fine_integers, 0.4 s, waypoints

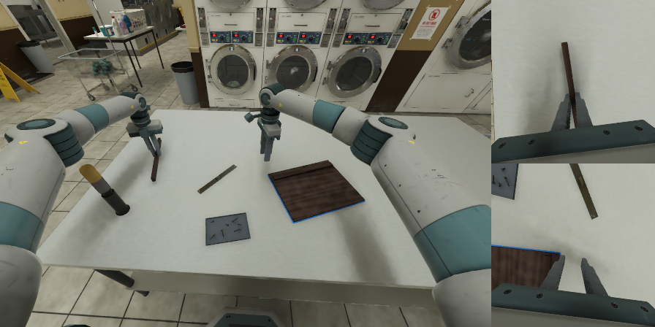R 727 -47 84, -3 2 -100, 95 31 -2, 40. L 770 469 31, -1 0 -100, 29 -96 0, 12. Base. Camera 140 6 600, 72 4 -70, 5 -100 0
72678,-4708,8409,-18273,-25167,15,4031,77020,46852,3068,31051,4631,-107,1215,0,0,0

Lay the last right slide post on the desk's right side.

70940,-4801,13740,-19958,-20804,88,4032,75902,44451,8732,31077,2557,505,43,-6,-18,-1
